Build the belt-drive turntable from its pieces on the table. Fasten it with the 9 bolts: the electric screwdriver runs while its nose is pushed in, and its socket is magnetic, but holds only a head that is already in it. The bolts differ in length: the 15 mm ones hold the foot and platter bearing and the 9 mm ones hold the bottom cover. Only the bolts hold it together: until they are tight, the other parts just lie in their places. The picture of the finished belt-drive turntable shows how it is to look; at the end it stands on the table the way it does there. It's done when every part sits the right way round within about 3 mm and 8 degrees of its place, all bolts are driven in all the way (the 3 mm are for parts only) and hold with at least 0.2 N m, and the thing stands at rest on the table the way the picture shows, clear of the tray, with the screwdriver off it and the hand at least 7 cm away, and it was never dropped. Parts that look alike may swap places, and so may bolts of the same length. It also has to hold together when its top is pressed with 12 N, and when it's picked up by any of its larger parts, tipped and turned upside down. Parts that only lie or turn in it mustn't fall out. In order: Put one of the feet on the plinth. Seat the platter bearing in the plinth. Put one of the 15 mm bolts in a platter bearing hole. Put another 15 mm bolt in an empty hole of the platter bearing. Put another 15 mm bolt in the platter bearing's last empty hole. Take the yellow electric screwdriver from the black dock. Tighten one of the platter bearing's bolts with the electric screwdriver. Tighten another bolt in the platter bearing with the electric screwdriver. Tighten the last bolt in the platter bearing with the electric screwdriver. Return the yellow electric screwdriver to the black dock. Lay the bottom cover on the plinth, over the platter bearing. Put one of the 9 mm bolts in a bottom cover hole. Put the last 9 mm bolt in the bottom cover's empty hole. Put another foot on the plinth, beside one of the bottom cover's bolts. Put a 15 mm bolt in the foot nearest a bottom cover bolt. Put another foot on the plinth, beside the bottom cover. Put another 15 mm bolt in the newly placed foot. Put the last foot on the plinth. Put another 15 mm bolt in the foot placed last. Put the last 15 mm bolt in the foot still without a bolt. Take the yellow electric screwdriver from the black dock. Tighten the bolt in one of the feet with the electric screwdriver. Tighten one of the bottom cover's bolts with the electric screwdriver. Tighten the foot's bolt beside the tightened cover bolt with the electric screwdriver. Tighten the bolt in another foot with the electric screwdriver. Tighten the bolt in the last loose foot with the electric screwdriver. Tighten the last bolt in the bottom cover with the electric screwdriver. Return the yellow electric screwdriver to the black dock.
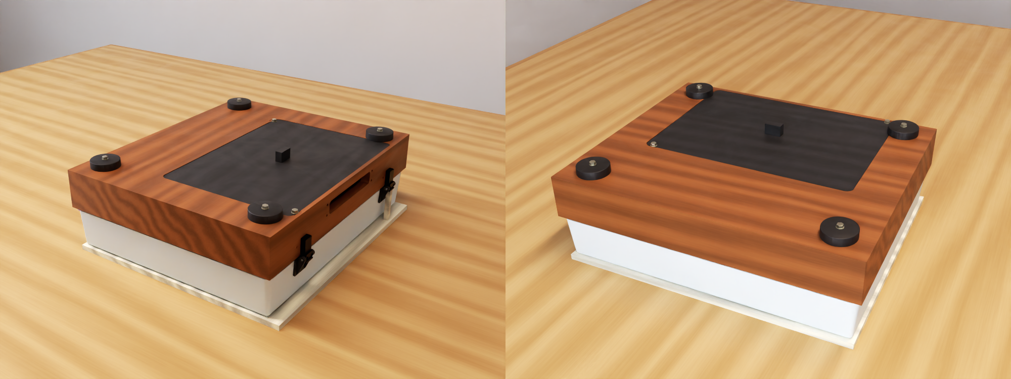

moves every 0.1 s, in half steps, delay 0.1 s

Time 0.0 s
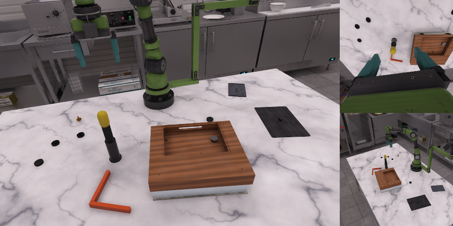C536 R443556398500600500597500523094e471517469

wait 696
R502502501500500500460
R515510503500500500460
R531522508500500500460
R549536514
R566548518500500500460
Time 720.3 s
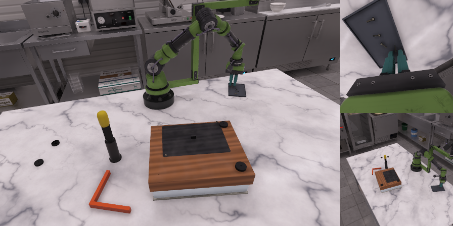C536 R586644516500600502408499540013e536543474

R500506500
R500508500
R500508500
R501506498
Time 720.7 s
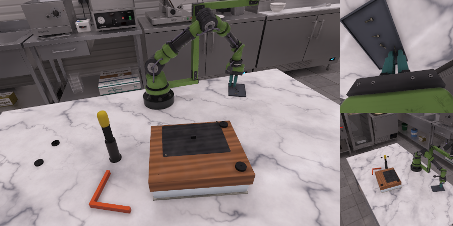C536 R586645516500600502409499541013e536543474

hold
R498502499500500500495
hold
hold
R500502500500500500497
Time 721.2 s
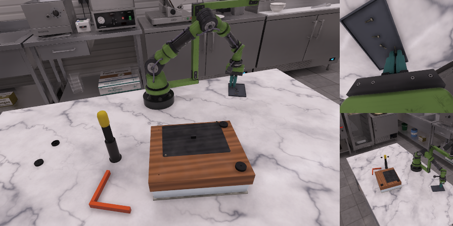C536 R586646516500600502409500541007e536544474

R500502500
hold
R500502500500500500497
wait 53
R500490500501500498500
R502474501504500498500
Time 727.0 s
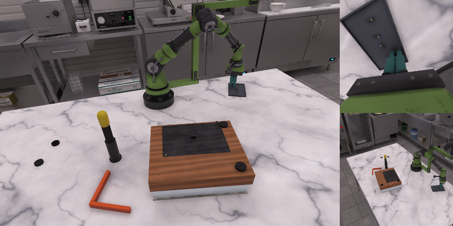C536 R586646516501600502409500541006e536544474

R516460492514502495500e487494456
R536458477521504491500e488508425
R550462455527514487500
R555470438529526484500
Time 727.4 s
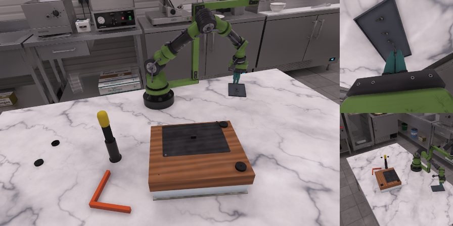C536 R591638513506599513410500543006e534543466

R546474423527534483500e463498426
R532476412525538483500
R515478405522538484500
R501480400519538481500
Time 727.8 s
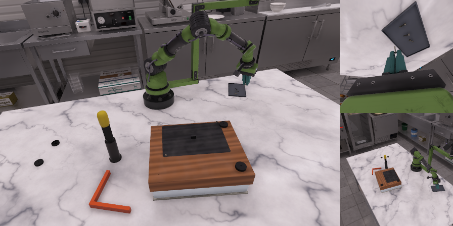C536 R599632495523593528424500565006e526542451

R489486400517538480500
R481488400517536480500
R476488404515534479500
R471486407513534479500
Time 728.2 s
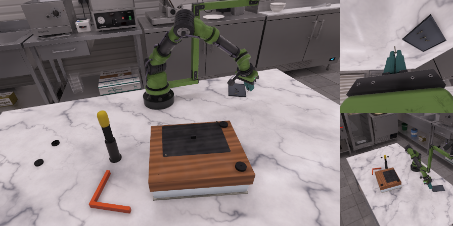C536 R597629474544585530444500583006e511539439

R467486409510534480500
R465486408510534480500
R463486409509534477500
R460486409506532478500
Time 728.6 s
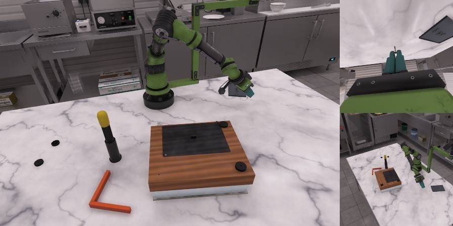C536 R590626454563574522467500594006e494537432

R456486411506532478500
R453484411505534476500
R450484416502534477500
R450482422501532478500
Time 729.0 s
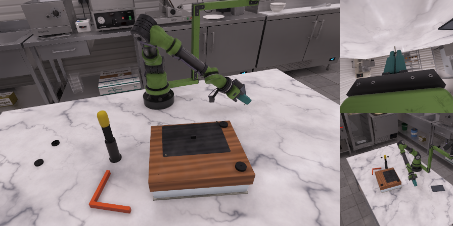C536 R580623435579561507491500600006e476538428

R449480424499532477500
R446476424499532477500
R446474428498532476500
R449474434496532478500
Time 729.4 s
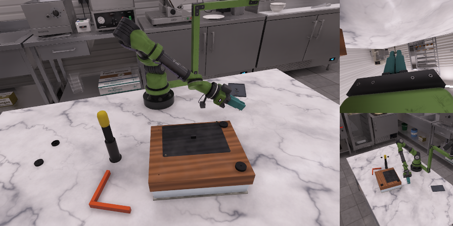C536 R568618419587547487514500599006e461540428

R450476436495532479500
R446474438493532480500
R440474439492528477500
R438474440490522476500
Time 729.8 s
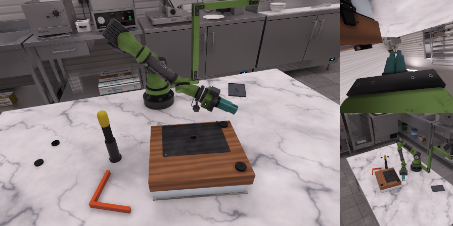C536 R557612405588532465537500593006e450541431

R446484451489514477500
R460498466490508480500e453552490
R477510481493504485500e478536486
R490516493
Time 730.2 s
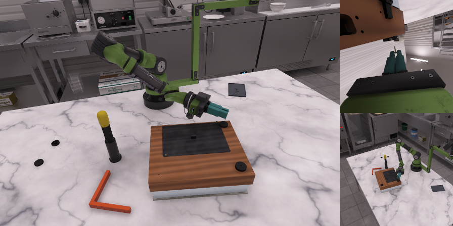C536 R547610397588516456545500589006e437551431

R499514502498500499500e504508491
hold
hold
hold
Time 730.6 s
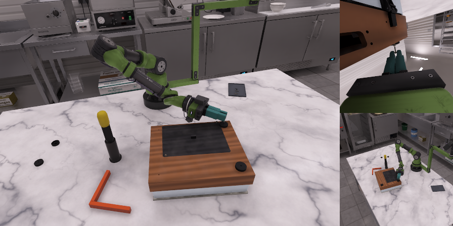C536 R546612396588513455546500589006e437554429

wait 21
R500502497
R500504497497500500500
R498506499
R500506500496500499500
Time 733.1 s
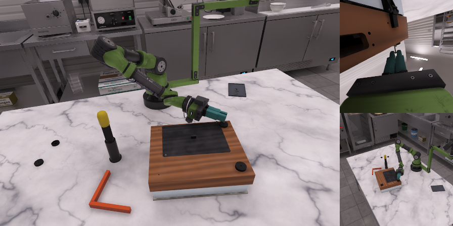C536 R546613396588513455546501589006e437554429

R500506500497500500500
R500504500
R500504500
R500504500
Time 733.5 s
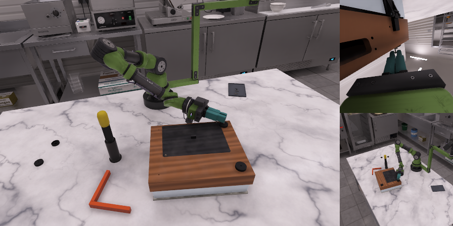C536 R546614396588512454546503589006e437555428

hold
R500502500
hold
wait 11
R499504502
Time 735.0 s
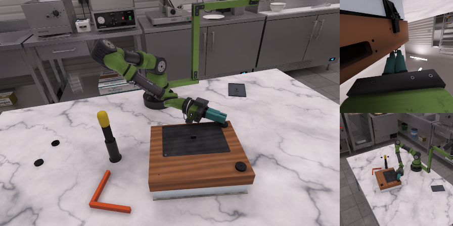C536 R546615396588512455546503589006e437556427

R499508502
R502508501
R500506500
R500506500
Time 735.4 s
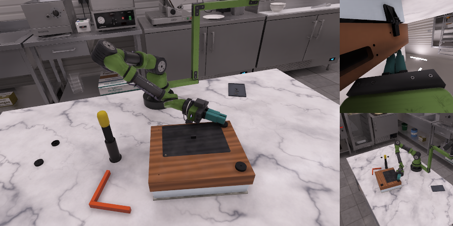C536 R546616396588513455545503589006e437557427

hold
R498506499
R498506499
hold
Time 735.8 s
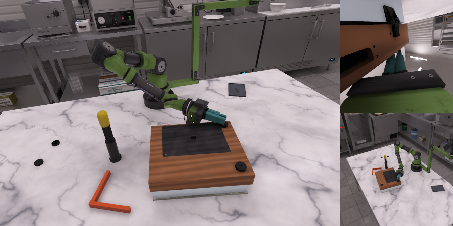C536 R546616396588512455545503589006e437558426

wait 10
R498504499
R498500499
hold
R498498499
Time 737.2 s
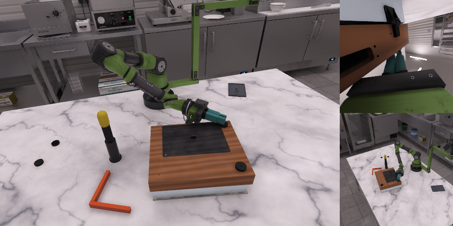C536 R546616396588512455545503589006e437558427

hold
R500502500
R501504498
R501504498
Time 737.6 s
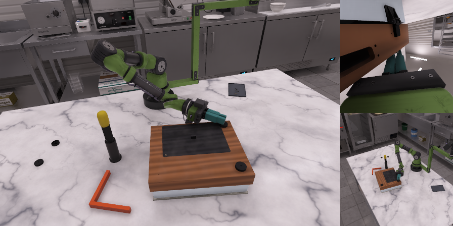C536 R546616396588512455546503589006e437557427

hold
hold
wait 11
R500504497500500500507
hold
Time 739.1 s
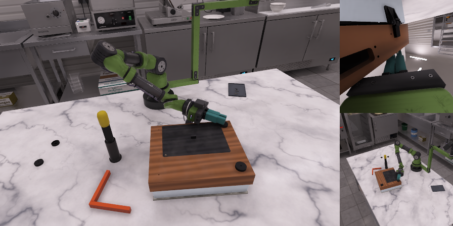C536 R546616396588512455545503589006e437558426

hold
hold
hold
hold
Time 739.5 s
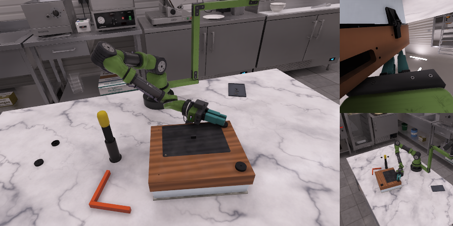C536 R546617395588512455545502589013e436559426

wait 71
R500500500500500500533
R499490502
R496476505500498500500
R488474513500492500500e489468529
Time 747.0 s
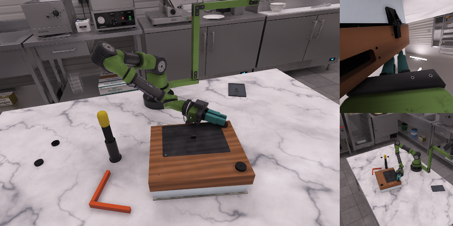C536 R546616395588512455545503589013e437558427

R475482524500488500500e480470537
R468490531500484500500e476474540
R468494534500484500500e477478538
R466498532500484500500e494470532
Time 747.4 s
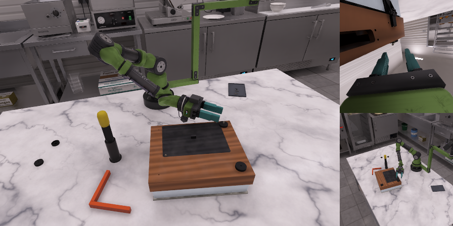C536 R542612399591512460540503592046e433551434

R466502532500482500500e512458528
R465506531500480500500e522458524
R465508531500480503500e522464521
R461510533500482503500e520468520
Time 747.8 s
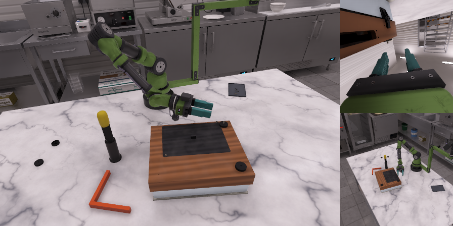C536 R535612406595512472528503596046e434544441

R458512534500482503500e519472519
R454512536501480506500e529468514
R450514538501478508500e548462513
R446514537501476513500e556462508
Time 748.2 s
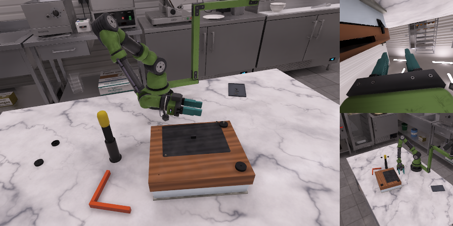C536 R524614414598516487513503599046e439537445

R440516535499474514500e550470506
R434518533500472517500e539478504
R428520534499472519500e528486503
R420520531497470520500e523490502
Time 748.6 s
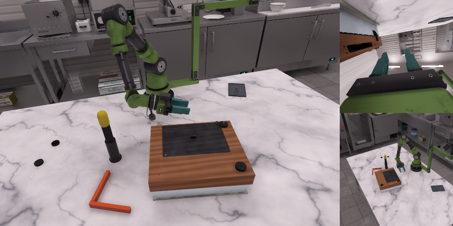C536 R513617421597525502497503600046e449530447

R413518528497468520500e525492496
R408518522495466521500e525496489
R405518518492466521500e519500487
R402516513492466521500
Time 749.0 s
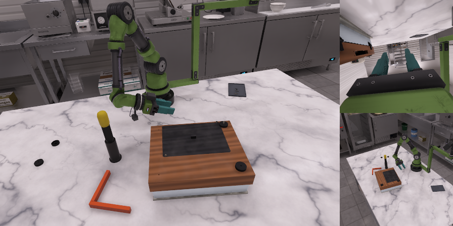C536 R493622428588541525472502596046e454528446

R399514506492466521500
R397514499490466520500
R396514494489466519500
R397514489487466518500
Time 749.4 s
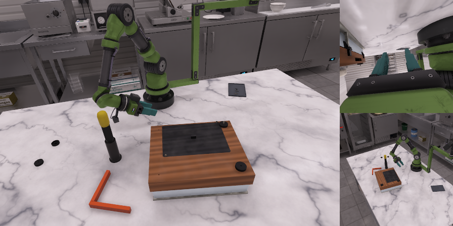C536 R472625430572556541450501587046e454529445

R399512486485466517500
R400508481484468515500
R399506479484468515500e482510497
R399506479484468515500
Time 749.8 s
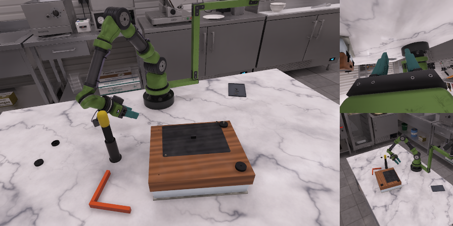C536 R453627428556567550433501574046e451532443

R399506479482468514500
R398504477481468513500
R397502475482468511500
R398502473482468511500
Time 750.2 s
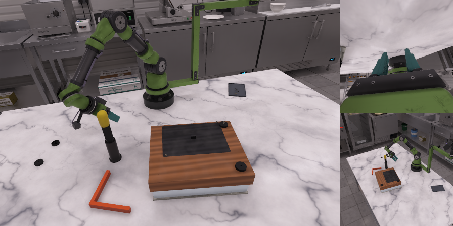C536 R428628423534579551416501554046e447534442

R400500471480468510500e474514501
R401500470479468509500
R403500467478468506500e479518495
R401504465478468506500e483522485
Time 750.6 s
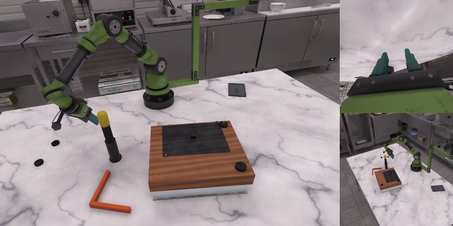C536 R407628417517588545406501534046e442537441

R401506465478468506500e482526484
R403510467476472505500e477532484
R403514467475476504500e471538486
R410524467473482503500e466544485
